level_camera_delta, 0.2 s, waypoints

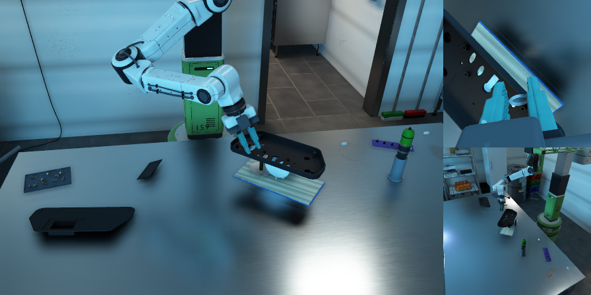R 95 668 1022, 40 90 -15, -89 34 -31, 24. Base. Camera 844, 0 55 84, 100 0 0

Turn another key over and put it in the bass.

R538493495483476504498 B500499500
